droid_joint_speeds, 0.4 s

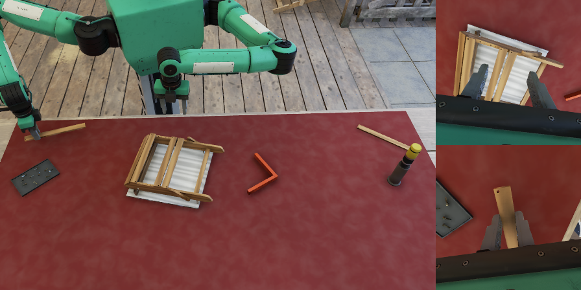R joints 73 131 -100 135 -99 66 99, 170 -559 71, -1 0 -100, -100 8 1, 21. L joints 93 10 -82 112 -85 97 -105, 407 -67 223, 0 0 -100, 46 89 0, 60. Torso joints 565. Base. Camera 1300 -302 1136, -58 26 -77, 41 91 1

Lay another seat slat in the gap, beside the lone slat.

[0.03, -0.53, 0.25, 0.19, -0.03, 0.26, 0.28, 0.84, -0.08, 0.60, -0.01, 0.32, -0.05, 0.00, 0.01, 0.46, 0.001, 0.000, 0.000, 0.000]
